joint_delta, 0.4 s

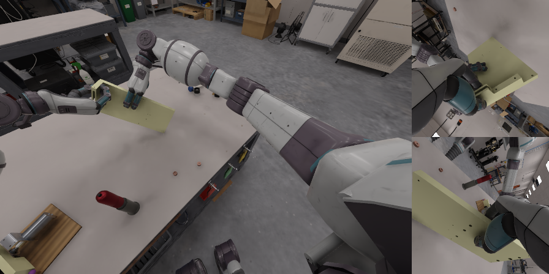R joints 95 17 -56 65 113 -94 -122, 788 73 189, 12 57 -81, -92 36 12, 8, tips 22 44 152, 30 73 154, 5 73 154. L joints 69 53 -36 110 95 -44 -139, 798 165 280, 90 -42 -8, 41 77 48, 6, tips 21 -43 153, 30 -70 154, 6 -71 155. Torso joints 419. Base. Head -24 54. Camera 210 -29 602, 54 -24 -81, -41 -91 0

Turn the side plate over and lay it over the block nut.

R500501500502500500501492t503524491i499486495m500492497 L499500501501500501499505t499503500i500496501m500496500 B500500500 E500500
